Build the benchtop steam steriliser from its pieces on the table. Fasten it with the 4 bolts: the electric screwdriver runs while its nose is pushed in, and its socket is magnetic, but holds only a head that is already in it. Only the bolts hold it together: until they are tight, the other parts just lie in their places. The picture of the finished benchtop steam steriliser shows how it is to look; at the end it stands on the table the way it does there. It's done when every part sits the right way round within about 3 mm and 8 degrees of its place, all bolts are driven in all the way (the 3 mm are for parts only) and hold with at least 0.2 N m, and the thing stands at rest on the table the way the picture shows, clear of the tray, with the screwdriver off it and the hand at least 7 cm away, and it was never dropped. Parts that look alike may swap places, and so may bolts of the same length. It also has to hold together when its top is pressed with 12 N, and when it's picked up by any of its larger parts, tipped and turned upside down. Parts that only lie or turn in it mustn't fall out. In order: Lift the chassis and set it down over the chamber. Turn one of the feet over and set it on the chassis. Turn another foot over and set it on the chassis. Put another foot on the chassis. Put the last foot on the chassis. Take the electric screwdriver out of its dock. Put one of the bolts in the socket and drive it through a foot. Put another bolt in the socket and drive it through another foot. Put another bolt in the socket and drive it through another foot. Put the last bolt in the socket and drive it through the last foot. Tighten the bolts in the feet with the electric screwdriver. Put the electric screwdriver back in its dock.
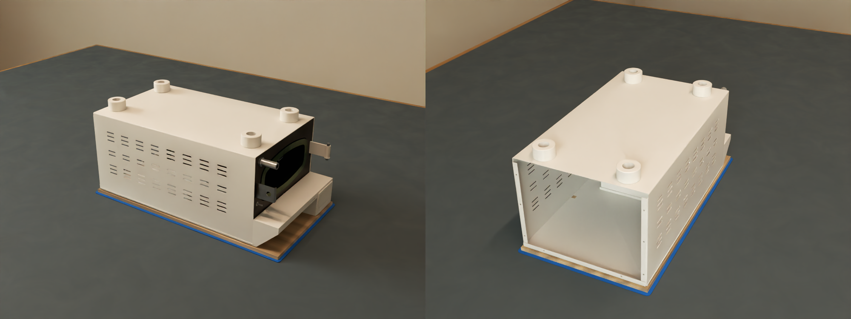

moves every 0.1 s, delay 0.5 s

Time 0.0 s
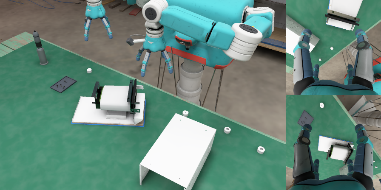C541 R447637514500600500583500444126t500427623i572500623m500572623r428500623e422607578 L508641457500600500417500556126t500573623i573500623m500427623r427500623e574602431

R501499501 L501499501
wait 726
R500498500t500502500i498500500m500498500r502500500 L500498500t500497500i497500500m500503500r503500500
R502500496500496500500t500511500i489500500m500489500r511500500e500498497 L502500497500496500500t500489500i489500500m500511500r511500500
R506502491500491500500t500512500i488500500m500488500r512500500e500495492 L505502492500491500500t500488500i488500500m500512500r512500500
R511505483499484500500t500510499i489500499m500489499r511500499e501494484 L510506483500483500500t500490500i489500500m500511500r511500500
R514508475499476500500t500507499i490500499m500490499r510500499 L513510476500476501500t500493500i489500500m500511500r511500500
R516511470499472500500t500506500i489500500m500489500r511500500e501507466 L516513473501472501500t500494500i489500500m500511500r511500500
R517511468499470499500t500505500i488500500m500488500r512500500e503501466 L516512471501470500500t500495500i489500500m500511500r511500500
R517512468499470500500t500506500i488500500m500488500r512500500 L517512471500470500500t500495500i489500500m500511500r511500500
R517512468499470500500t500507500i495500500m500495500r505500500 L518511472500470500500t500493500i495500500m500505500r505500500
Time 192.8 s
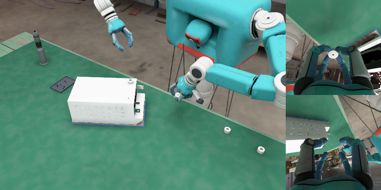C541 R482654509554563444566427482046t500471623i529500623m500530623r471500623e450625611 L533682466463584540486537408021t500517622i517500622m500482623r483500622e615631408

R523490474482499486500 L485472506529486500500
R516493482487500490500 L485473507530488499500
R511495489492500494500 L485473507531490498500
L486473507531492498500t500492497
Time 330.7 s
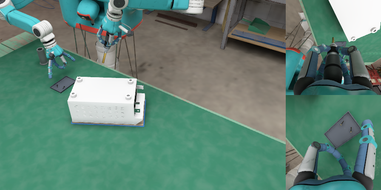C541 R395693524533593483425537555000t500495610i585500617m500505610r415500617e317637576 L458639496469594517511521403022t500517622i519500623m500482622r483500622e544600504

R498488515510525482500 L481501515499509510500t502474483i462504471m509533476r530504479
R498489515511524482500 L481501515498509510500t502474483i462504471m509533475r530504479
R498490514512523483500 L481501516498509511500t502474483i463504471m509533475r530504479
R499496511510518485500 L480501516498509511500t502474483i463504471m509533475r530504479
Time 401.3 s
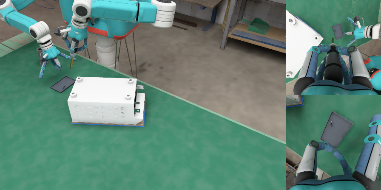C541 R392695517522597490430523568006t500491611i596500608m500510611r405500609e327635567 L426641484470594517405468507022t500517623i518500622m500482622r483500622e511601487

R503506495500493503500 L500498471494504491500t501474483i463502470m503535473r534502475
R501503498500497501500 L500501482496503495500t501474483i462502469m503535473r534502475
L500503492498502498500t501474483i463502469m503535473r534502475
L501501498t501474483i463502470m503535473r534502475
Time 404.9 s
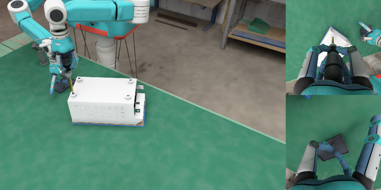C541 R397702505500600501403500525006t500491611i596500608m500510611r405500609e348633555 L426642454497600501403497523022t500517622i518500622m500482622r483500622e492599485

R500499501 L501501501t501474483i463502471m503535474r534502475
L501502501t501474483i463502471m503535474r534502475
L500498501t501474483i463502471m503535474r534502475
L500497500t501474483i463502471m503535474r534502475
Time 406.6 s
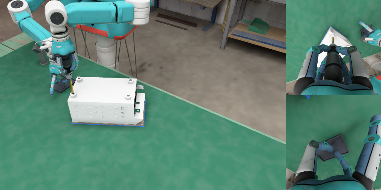C541 R397702505500600501403500525006t500491611i596500608m500510611r405500609e348633555 L426643454497600501403497523022t500517622i518500622m500482622r483500622e492600485

L500497501t501474483i463502470m503535474r534502475
L500496501t501474483i463502470m503535474r534502475
Lt501474483i463502470m503535474r534502475
Lt501474483i463502470m503535474r534502475
Lt501474483i463502470m503535474r534502475
Lt501474483i463502470m503535474r534502475
L500498501t501474483i463502470m503535474r534502475
L501499501t501474483i463502470m503535474r534502475
L501500501t501474483i463502470m503535474r534502475
L501500501t501474483i463502471m503535474r534502475
L501500501t501474483i463502471m503535474r534502475
L501500502t501474483i463502470m503535474r534502475
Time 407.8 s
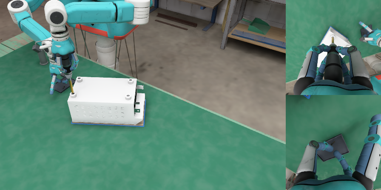C541 R397702505500600501403500525006t500491611i596500608m500510611r405500609e348633555 L426643454497600501403497523022t500517622i518500622m500482622r483500622e492600485

L501500502t501474483i463502470m503535474r534502475
L501500501t501474483i463502470m503535474r534502475
L501501501t501474483i463502471m503535474r534502475
Lt501474483i463502471m503535474r534502475
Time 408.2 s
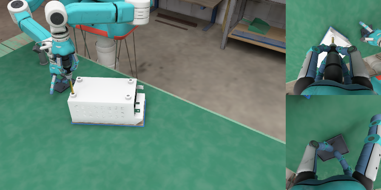C541 R397702505500600501403500525006t500491611i596500608m500510611r405500609e348633555 L426644454497600501403497523022t500517622i518500622m500482622r483500622e492600485

L500499501t501474483i463502470m503535474r534502475
Lt501474483i463502470m503535474r534502475
Lt501474483i463502470m504535474r534502475
Lt501474483i463502471m504535474r534502475
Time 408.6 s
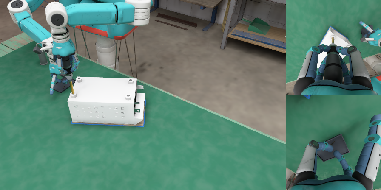C541 R397702505500600501403500525006t500491611i596500608m500510611r405500609e348633555 L426645454497600501403497523022t500517622i518500622m500482622r483500622e493601485

Lt501474483i463502471m504535474r534502475
Lt501474483i463502470m504535474r534502475
Lt501474483i463502470m504535474r534502475
Lt501474482i463502470m504535474r534502475
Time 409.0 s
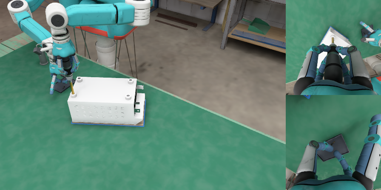C541 R397702505500600501403500525006t500491611i596500608m500510611r405500609e348633555 L426645454497600501403497523022t500517622i518500622m500482622r483500622e492601485

Lt501474483i463502471m504535474r534503475
Lt501474483i463502471m504535474r534503475
Lt501474483i463502471m504535474r534503475
Lt501474483i463502470m504535474r534503475
Lt501474483i463502470m504535474r534503475
L501500501t501474482i463502470m504535474r534503475
L501502501t501474483i463502471m504535474r534503475
L501503501t501474483i463502471m504535474r534503475
Lt501474483i463502471m504535474r534503475
L501503501t501474483i463502471m504535474r534503475
L501503501t501474483i463502471m504535474r534503475
L501504500t501474483i463502471m504535474r534503475
Lt501474483i463502471m504535474r534503475
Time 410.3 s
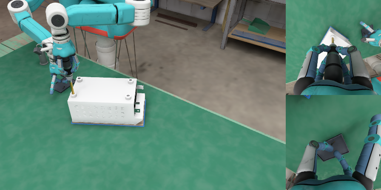C541 R397702505500600500403500525006t500491611i596500608m500510611r405500609e348633555 L426646454497600500403497523022t500517622i518500622m500482622r483500622e493601485

L500503501t501474483i463502471m504535474r534503475
L500503501500500499500t501474483i463502471m504535474r534503475
Lt501474483i463502471m504535474r534503475
L501504501t501474483i463502471m504535474r534503475
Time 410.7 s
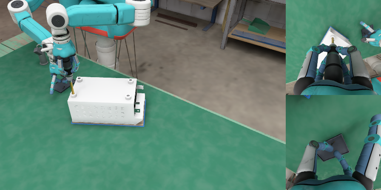C541 R397702505500600500403500525006t500491611i596500608m500510611r405500609e348633555 L426646454497600500403497523022t500517622i518500622m500482622r483500622e493601485

Lt501474483i463502471m504535474r534503475
Lt501474483i463502471m504535474r534503475
L501503500t501474483i463502471m504535474r534503475
R500498500 Lt501474483i463502471m504535474r534503475
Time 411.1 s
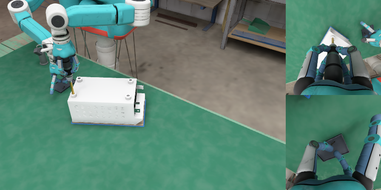C541 R397702505500600500403500525006t500491611i596500608m500510611r405500609e348633555 L426646454498600500403498523022t500517622i518500622m500482622r483500622e492601485

L501504500t501474483i463502471m504535474r534503475
Lt501474483i463502471m504535474r534503475
Lt501474483i463502471m504535474r534503475
Lt501474483i463502471m504535474r534503475
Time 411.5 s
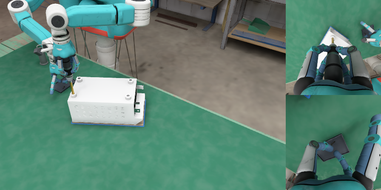C541 R397702505500600500403500525006t500491611i596500608m500510611r405500609e348633555 L426647454498600500403498523022t500517622i518500622m500482622r483500622e493601485

Lt501474483i463502471m504535474r534503475
L501504501t501474483i463502471m504535474r534503475
Lt501474483i463502471m504535474r534503475
Lt501474483i463502471m504535474r534503475
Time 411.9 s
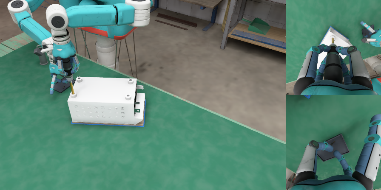C541 R397702505500600500403500525006t500491611i596500608m500510611r405500609e348633555 L426647454498600500403498523022t500517622i518500622m500482622r483500622e493601485

Lt501474483i463502471m504535474r534503475
Lt501474483i463502471m504535474r534503475
L501504500t501474483i463502471m504535474r534503475
Lt501474483i463503471m504535474r534503475
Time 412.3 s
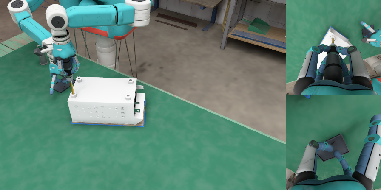C541 R397702505500600500403500525006t500491611i596500608m500510611r405500609e348633555 L426647454498600500403498523022t500517622i518500622m500482622r483500622e493602485

Lt501474483i463503471m504535474r534503475
Lt501474483i463503471m504535474r534503475
Lt501474483i463503471m504535474r534503475
L501504501t501474483i463503471m504535474r534503475
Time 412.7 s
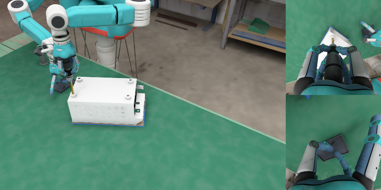C541 R397702505500600500403500525006t500491611i596500608m500510611r405500609e348633555 L426647454498600500403498523022t500517622i518500622m500482622r483500622e493602485

Lt501474483i463503471m504535474r534503475
Lt501474483i463503471m504535474r534503475
Lt501474483i463503471m504535474r534503475
Lt501474483i463503471m504535474r534503475
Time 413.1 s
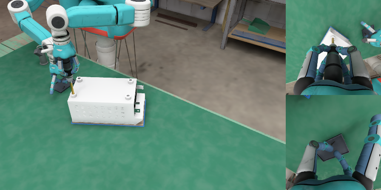C541 R397702505500600500403500525006t500491611i596500608m500510611r405500609e348633555 L426647454498600500403498523022t500517622i518500622m500482622r483500622e493602485

L501504500t501474483i463503471m504535474r534503475
Lt501474483i463503471m504535474r534503475
Lt501474483i463503471m504535474r534503475
Lt501474483i463503471m504535474r534503475
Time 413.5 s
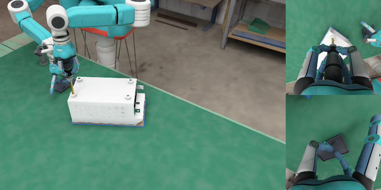C541 R397702505500600500403500525006t500491611i596500608m500510611r405500609e348633555 L426647454498600500403498523022t500517622i518500622m500482622r483500622e493602485

Lt501474483i463503471m504535474r534503475
Lt501474483i463503471m504535474r534503475
Lt501474483i463503471m504535475r534503475
L501504501t501474483i463503471m504535475r534503475
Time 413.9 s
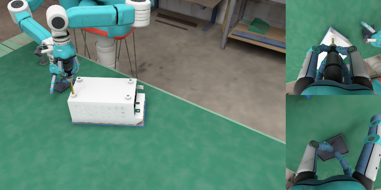C541 R397702505500600500403500525006t500491611i596500608m500510611r405500609e348633555 L426648454498600500403498523022t500517622i518500622m500482622r483500622e493602485

Lt501474483i463503471m504535475r534503475
Lt501474483i463503471m504535475r534503475
Lt501474483i463503471m504535475r534503475
Lt501474483i463503471m504535475r534503475
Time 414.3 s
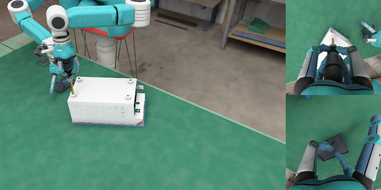C541 R397702505500600500403500525006t500491611i596500608m500510611r405500609e348633555 L426648454498600500403498523022t500517622i518500622m500482622r483500622e493602485

Lt501474483i463503471m504535475r534503475
Lt501474484i463503471m504535475r534503475
Lt501474484i463503471m504535475r534503475
Lt501474484i463503471m504535475r534503475
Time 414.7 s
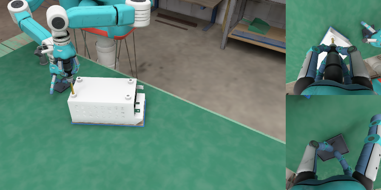C541 R397702505500600500403500525006t500491611i596500608m500510611r405500609e348633555 L426648454498600500403498523022t500517622i518500622m500482622r483500622e493602485

Lt501474483i463503471m504535475r534503475e499518498
Lt501473482i463503471m504535475r534503475
L501504500t501473482i463503471m504535475r534503475
Lt501474483i463503472m504535475r534503475
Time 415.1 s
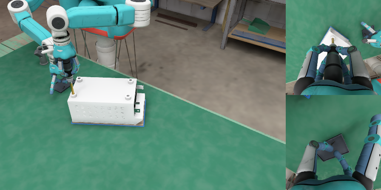C541 R397702505500600500403500525006t500491611i596500608m500510611r405500609e348633555 L426648454498600500402498522022t500517623i518500622m500482622r483500622e493602485

L501504501t501474483i463503471m504535475r534503475
Lt501474483i463503471m504535475r534503475
Lt501474483i463503471m504535475r534503475
Lt501474483i463503471m504535475r534503475
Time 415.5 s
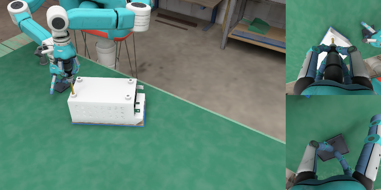C541 R397702505500600500403500525006t500491611i596500608m500510611r405500609e347634555 L426648454498600500403498523022t500517623i518500622m500482622r483500622e492606484

Lt501474483i463503472m504535475r534503475
Lt501474483i463503472m504535475r534503475
Lt501474483i463503472m504534475r534503475
R500502500 Lt501474483i463503472m504534475r534503475
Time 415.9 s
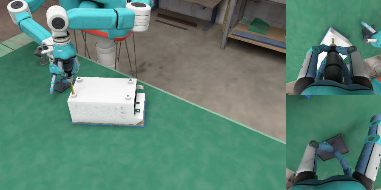C541 R397702505500600500403500525006t500491611i596500608m500510611r405500609e347634555 L426648454498600500403498523022t500517623i518500622m500482622r483500622e492606484

R500509501 L501501501t501474483i463503472m504534475r534503475
R499515501 L501496501t501474483i463503472m504534475r534503475
R499518501 L501489500t501473483i463503472m504534475r534503475
R499516501 L500482500t501473482i463503471m504535475r534503475
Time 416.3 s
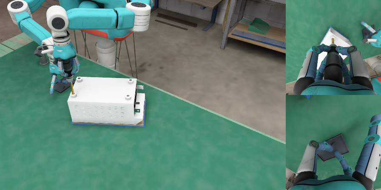C541 R397702505500600500403500525006t500491611i596500608m500510611r405500609e347634555 L426648454498600500403498523022t500517623i518500622m500482622r483500622e492606484

R499510501 L500472501t501473482i462503470m504535475r534503475
R499505502 L500472503t501473482i462503470m504535475r534503475
R497502502 L500479502t501473482i463503470m504535475r534503475
R495501502 L500487500t501473482i463503470m504535474r534503475
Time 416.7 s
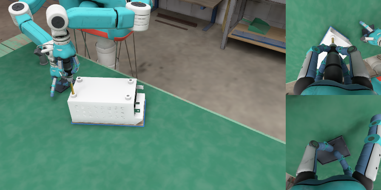C541 R396709505500600501403500525006t500491611i596500608m500510611r405500609e348637556 L426647454498600501403498523022t500517623i518500622m500482622r483500622e492605485

R494501502 Lt501473482i463503470m504535474r534503475
R496499502 Lt501473482i463503470m504535475r534503475
R499495502t500498501 Lt501473482i463503470m504535475r534503475
R501489502 Lt501473482i463503470m504535475r534503475
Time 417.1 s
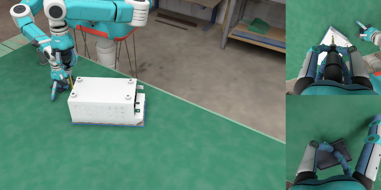C541 R396712505500600500403500525005t500491610i596500608m500510611r405500609e348639556 L426637454498600500403498523022t500517623i518500622m500482622r483500622e490600485

R501481501t500499500 Lt501473482i463503470m504535475r534503475
R499478508500497500500t500501500 Lt501473482i463503470m504535474r534503475
R494480523500493500500 Lt501473482i463503470m504535474r534503475
R491484535500490500500 Lt501473482i463503470m504535475r534503475
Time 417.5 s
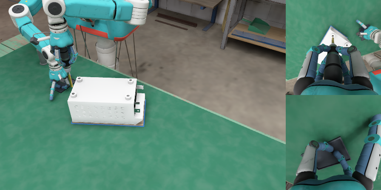C541 R394711505500600501403500525006t500490611i596500608m500510611r405500609e346638557 L426636454498600500403498523022t500517623i518500622m500482622r483500622e490600486

R489486540500488500500 L500497502t501473482i463503470m504535475r534503475
R489486541500487500500 Lt501473482i463503470m504535475r534503475
R489487542501486500500 Lt501473482i463503470m504535474r534503475
R490488540501487500500 Lt501473482i463503470m504535474r534503475
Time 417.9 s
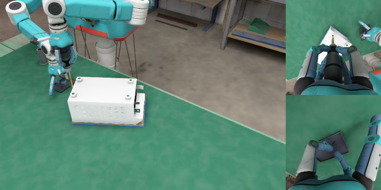C541 R393704510500600500402500521006t500490611i596500608m500510611r405500609e341634558 L426636454498600500403498523022t500517623i518500622m500482622r483500622e490600486

R492489535501489500500 Lt501473482i463503470m504535475r534503475
R495492525500492500500 Lt501473482i463503470m504535475r534503475
R498496512 Lt501473482i463503470m504535475r534503475
Lt501473482i463503470m504535474r534503475
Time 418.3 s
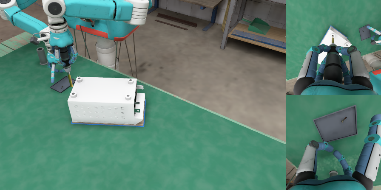C541 R388697529500600500400500499006t500491611i596500608m500510611r405500609e328630564 L426636454498600500403498523022t500517623i518500622m500482622r483500622e490600486

R500499501 Lt501473482i463503470m504535474r534503475
Lt501473482i463503470m504535475r534503475
Lt501473482i463503470m504535475r534503475
Lt501473482i463503470m504535475r534503475
